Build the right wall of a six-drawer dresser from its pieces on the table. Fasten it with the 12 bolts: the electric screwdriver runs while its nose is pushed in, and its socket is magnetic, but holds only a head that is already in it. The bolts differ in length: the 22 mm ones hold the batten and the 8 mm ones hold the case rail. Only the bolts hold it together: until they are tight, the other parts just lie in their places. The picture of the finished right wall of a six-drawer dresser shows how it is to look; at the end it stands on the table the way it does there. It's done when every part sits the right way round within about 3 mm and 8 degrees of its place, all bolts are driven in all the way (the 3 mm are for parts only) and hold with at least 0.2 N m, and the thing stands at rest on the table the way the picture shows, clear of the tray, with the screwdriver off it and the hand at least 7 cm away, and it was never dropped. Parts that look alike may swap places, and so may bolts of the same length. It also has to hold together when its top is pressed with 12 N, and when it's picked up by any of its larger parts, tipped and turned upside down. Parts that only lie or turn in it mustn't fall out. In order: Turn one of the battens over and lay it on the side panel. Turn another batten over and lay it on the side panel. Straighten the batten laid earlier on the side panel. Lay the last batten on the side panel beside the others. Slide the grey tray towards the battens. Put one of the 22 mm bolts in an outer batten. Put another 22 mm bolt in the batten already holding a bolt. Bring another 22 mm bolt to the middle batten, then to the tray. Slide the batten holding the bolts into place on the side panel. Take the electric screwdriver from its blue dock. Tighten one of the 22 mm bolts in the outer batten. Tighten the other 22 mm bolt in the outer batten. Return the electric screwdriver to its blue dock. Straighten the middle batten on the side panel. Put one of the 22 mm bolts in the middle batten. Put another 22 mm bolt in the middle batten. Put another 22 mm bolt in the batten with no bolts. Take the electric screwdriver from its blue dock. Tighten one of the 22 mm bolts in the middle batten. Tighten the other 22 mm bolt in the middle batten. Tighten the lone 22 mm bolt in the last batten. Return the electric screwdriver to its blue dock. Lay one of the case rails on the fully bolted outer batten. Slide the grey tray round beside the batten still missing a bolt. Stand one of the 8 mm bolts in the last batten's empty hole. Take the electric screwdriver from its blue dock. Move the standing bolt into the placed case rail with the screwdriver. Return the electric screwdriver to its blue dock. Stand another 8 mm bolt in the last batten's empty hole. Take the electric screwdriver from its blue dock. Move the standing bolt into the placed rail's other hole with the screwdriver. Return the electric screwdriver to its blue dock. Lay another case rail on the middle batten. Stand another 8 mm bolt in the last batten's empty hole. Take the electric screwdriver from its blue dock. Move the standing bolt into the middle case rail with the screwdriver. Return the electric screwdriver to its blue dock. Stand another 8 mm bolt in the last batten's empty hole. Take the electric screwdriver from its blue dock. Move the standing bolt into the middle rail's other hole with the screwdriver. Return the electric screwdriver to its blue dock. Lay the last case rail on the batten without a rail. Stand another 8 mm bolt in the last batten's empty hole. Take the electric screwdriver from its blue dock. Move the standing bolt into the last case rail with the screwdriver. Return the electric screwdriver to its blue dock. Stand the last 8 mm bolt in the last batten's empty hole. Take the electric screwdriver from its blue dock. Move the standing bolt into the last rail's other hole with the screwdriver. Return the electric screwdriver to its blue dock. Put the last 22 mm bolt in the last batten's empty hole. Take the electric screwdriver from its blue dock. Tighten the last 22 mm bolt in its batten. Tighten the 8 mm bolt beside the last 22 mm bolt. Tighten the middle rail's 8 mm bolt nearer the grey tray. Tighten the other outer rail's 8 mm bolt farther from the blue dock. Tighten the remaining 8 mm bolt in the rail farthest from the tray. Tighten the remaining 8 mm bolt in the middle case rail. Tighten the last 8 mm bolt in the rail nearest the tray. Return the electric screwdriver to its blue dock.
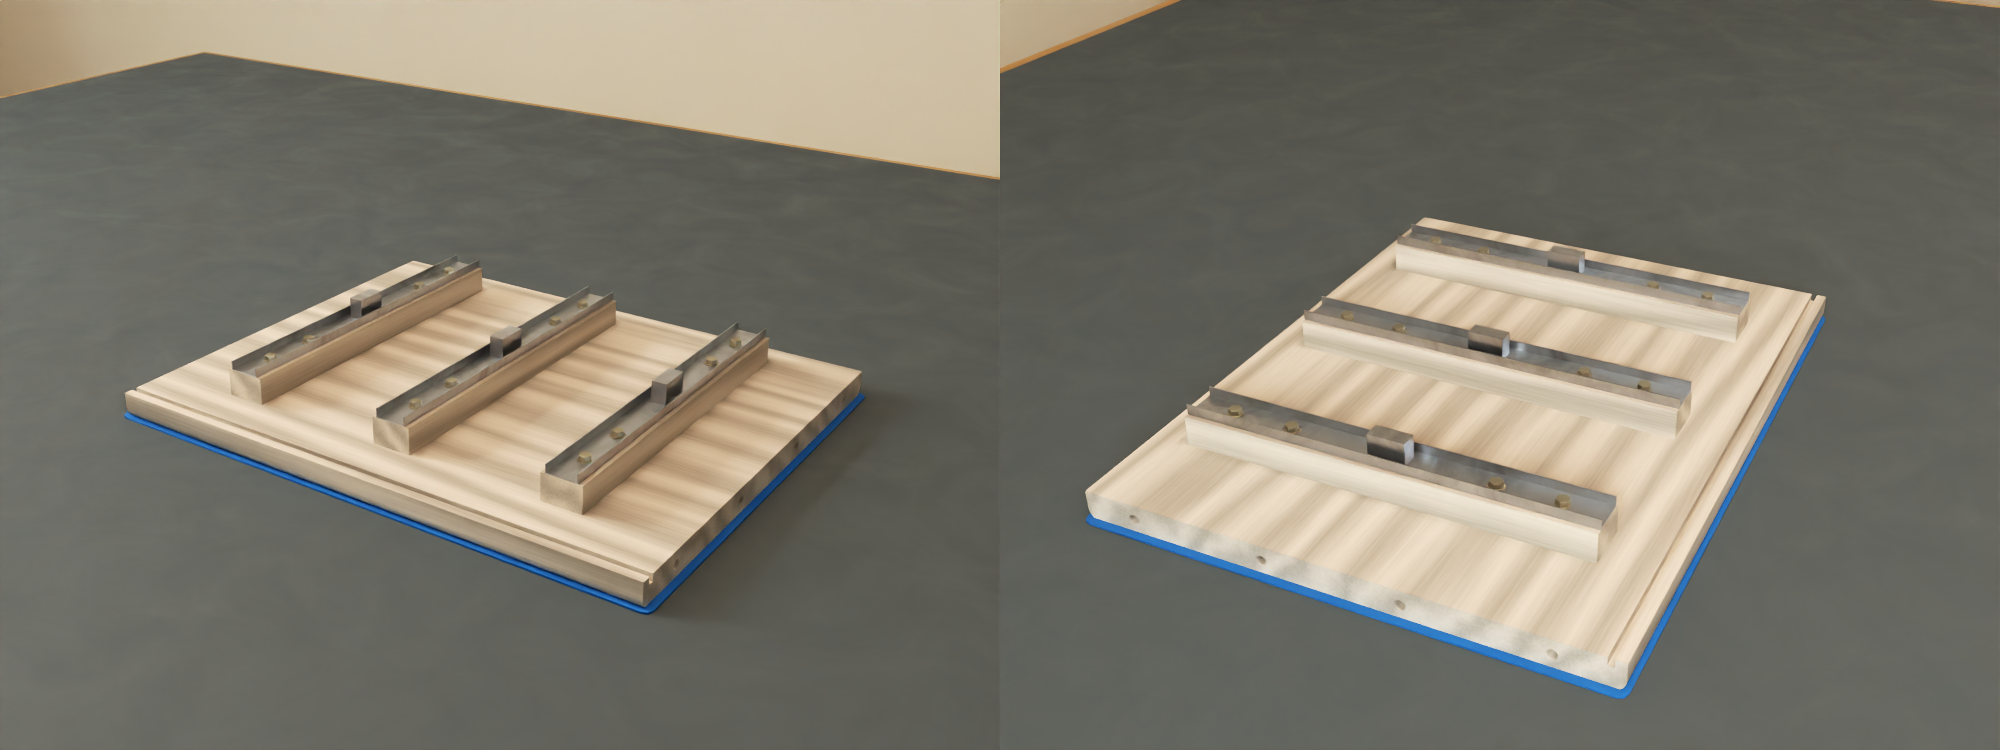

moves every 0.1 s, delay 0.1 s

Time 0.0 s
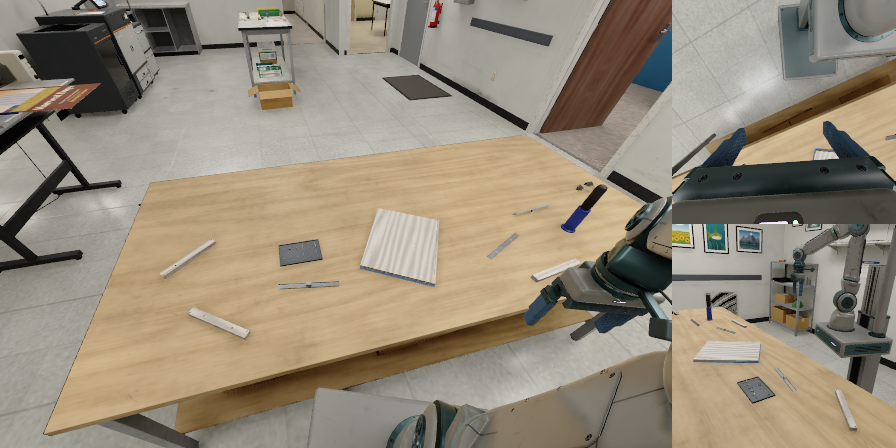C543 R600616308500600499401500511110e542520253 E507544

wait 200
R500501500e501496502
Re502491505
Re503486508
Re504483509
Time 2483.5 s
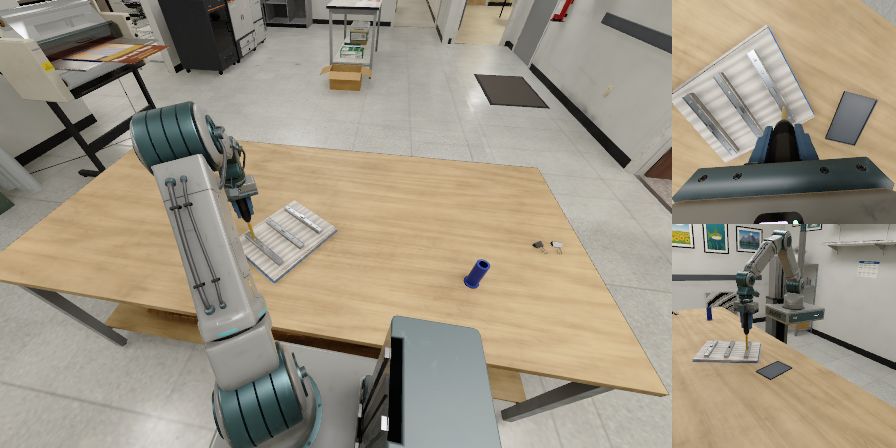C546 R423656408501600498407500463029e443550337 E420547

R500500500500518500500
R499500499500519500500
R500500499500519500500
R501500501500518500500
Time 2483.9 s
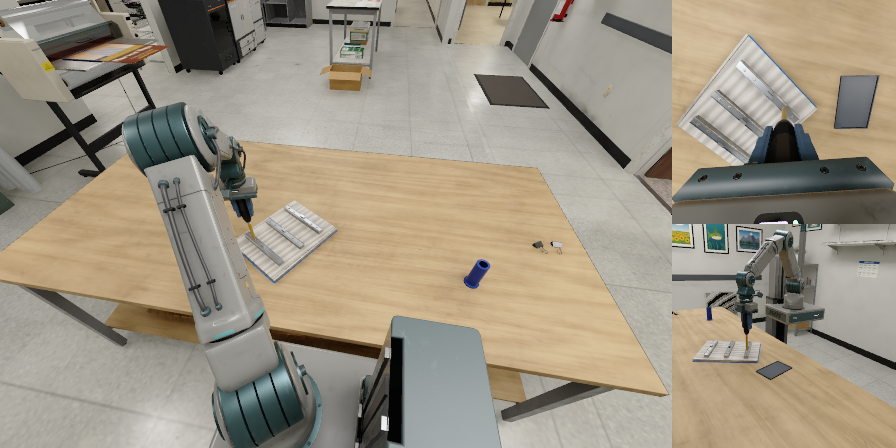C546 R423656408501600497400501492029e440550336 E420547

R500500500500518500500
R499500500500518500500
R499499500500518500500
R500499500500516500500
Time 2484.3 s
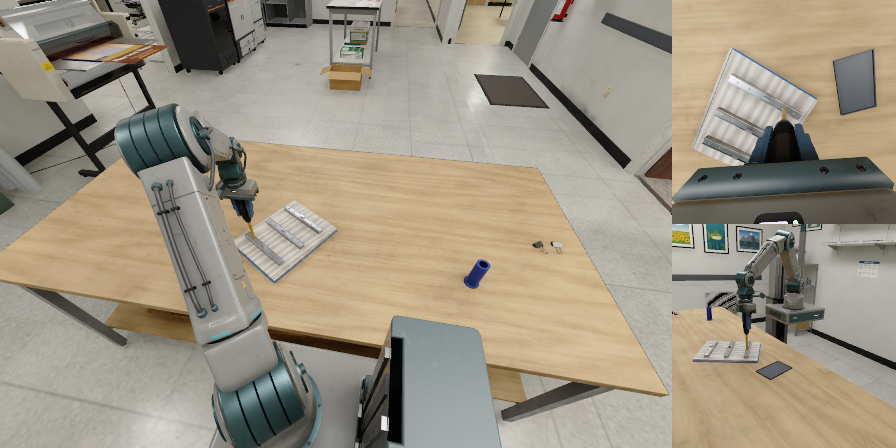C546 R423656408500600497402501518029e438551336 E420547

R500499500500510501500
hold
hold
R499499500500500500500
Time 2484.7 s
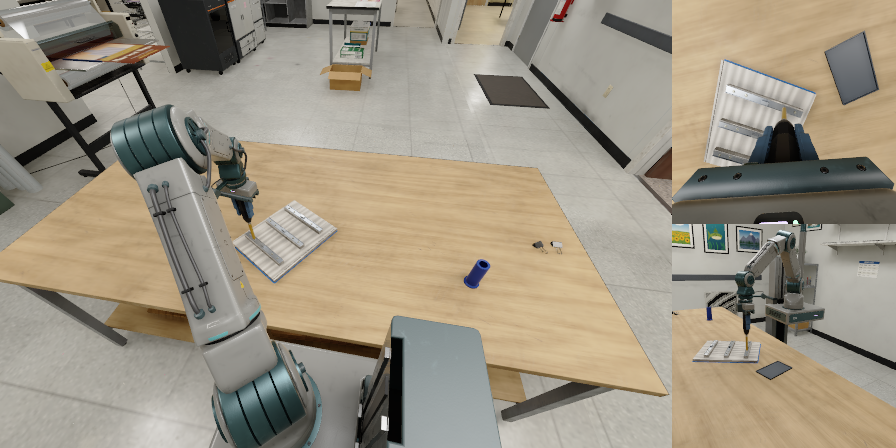C546 R424656408499600497404500529029e437551336 E420547

hold
Re494502499
hold
hold
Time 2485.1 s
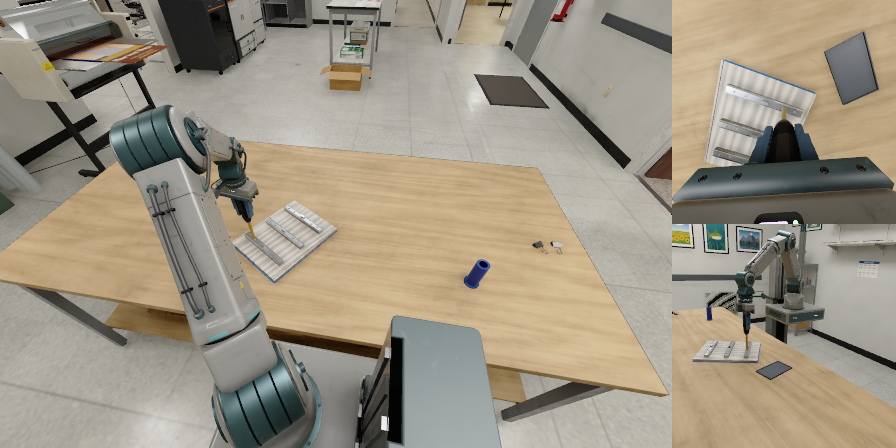C546 R423656408499600497404500529029e436551335 E420547

hold
hold
hold
hold
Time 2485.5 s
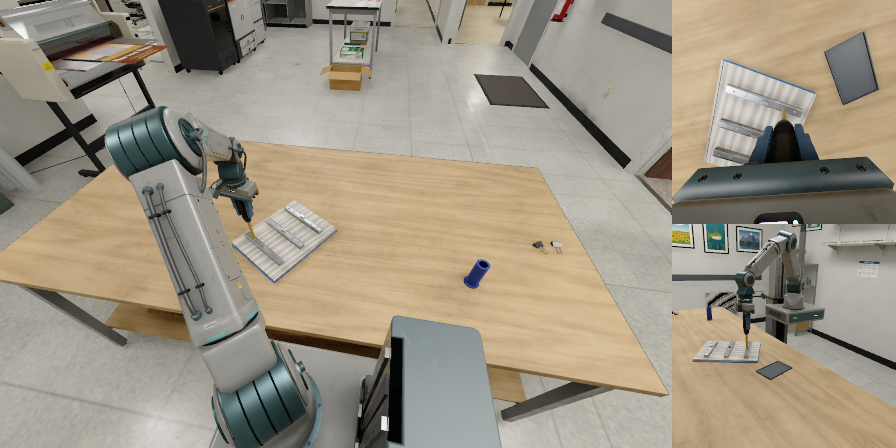C546 R423656408500600497404501529029e436551335 E420547

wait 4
R500500500500498500500
R500500500500491500500
R499499500500485501500
R500499499500482501500
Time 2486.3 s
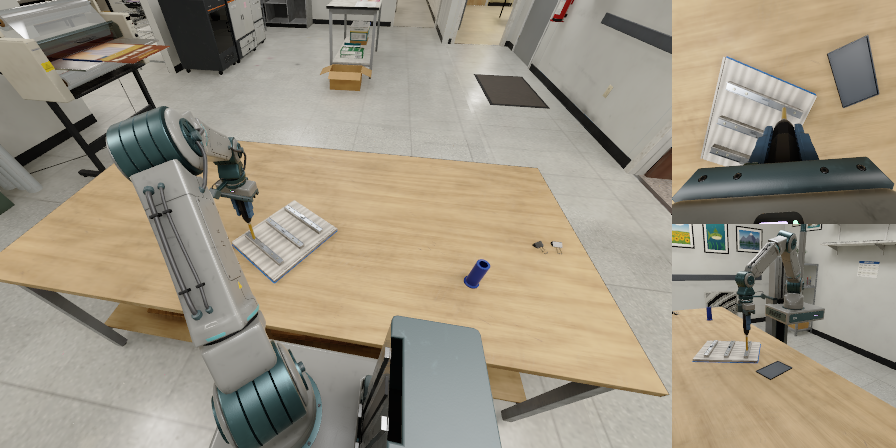C546 R423656408500600497402501519029e437551335 E420547

R501499498500482501500
R500500499500481500500
R499499500500481500500
R500500500500482500500
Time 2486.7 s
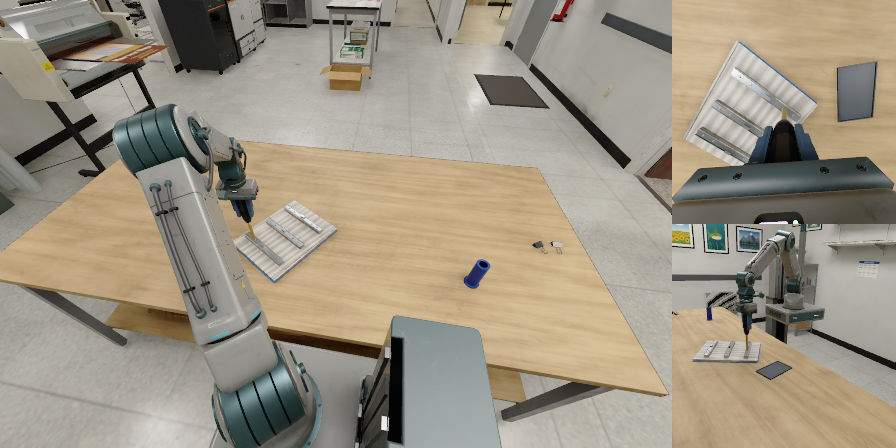C546 R423656408501600497400501492029e438551336 E420547

R501500499500482501500
R500500500500482501500
R499500501499481500500
R500500500499481500500
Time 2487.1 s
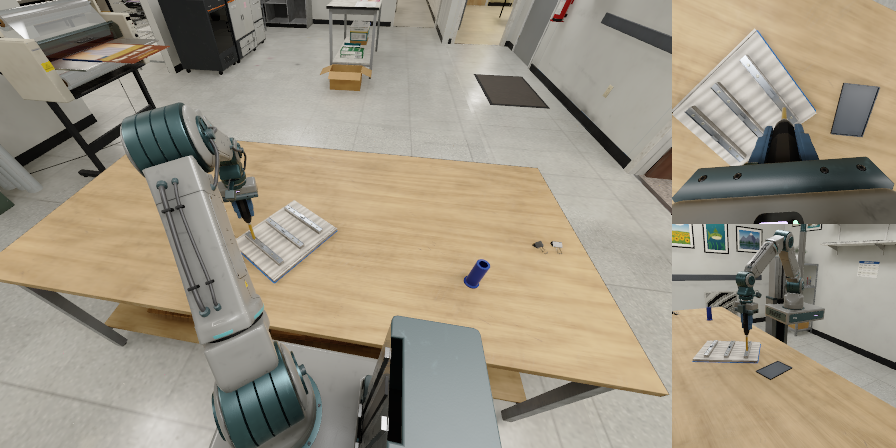C546 R423657408501600498405500470029e440550337 E420547

R501501499500482501500
R501501499500482501500
R499500500500482500500
R499500500500481500500
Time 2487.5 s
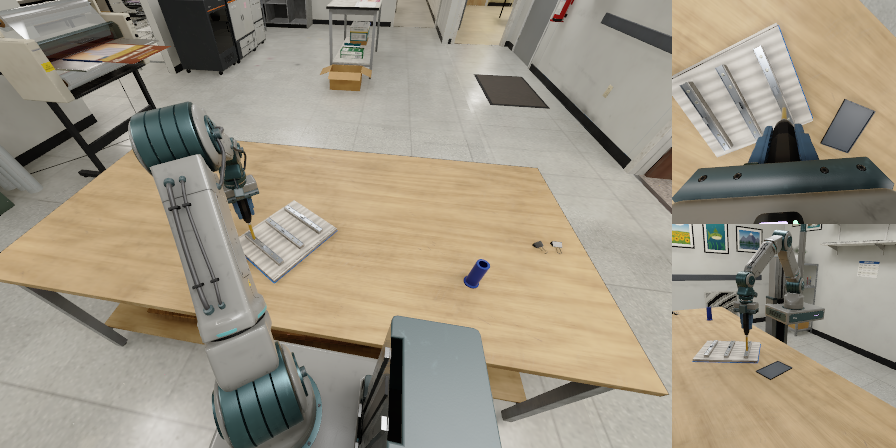C546 R423657408502600498417500444029e442550337 E420547

R500500499500484500500
R500500499500490501500
hold
hold
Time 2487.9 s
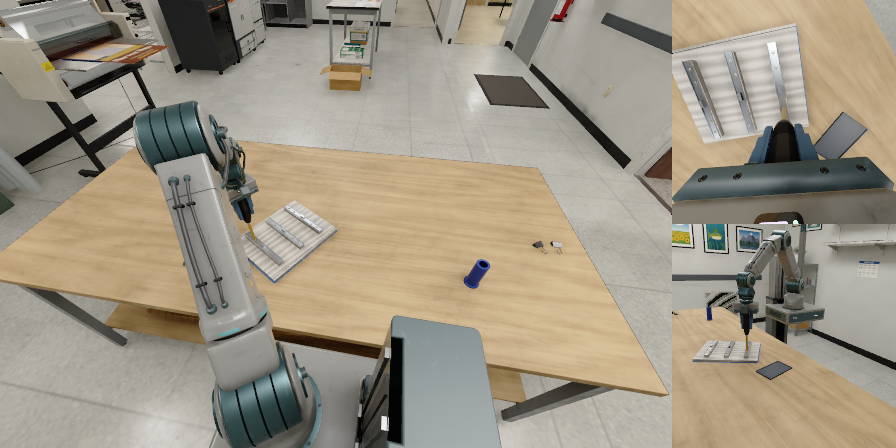C546 R424657408502600499427500431029e444550338 E420547

hold
hold
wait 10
R500502500
R500503500
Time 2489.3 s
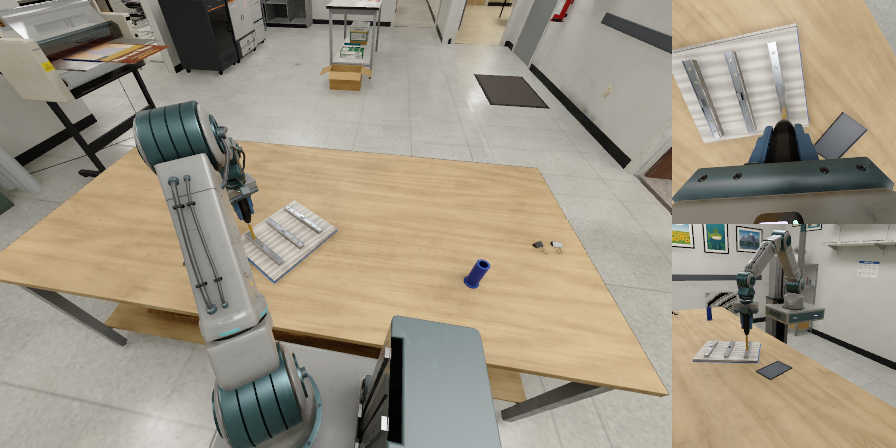C546 R424657408502600499427501432029e444550338 E420547

R500504499499501500500
hold
R499504499
hold
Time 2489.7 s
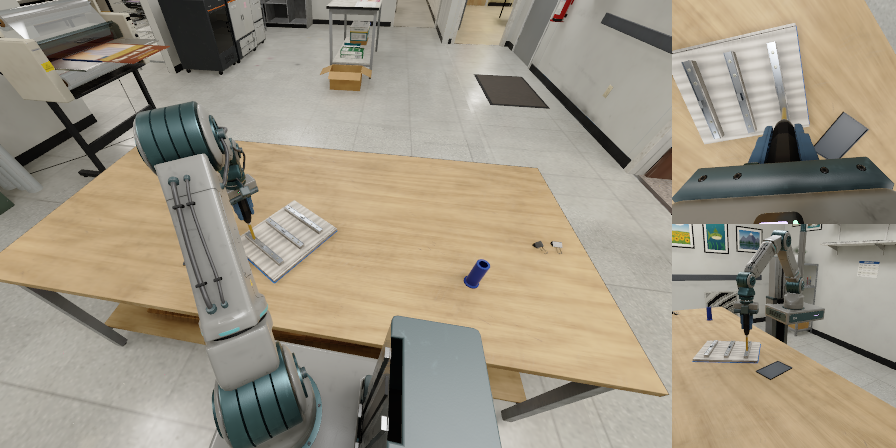C546 R423657408502600498426501432029e443550338 E420547

R500504500499501501500
hold
R500504499
R499504499500501500500
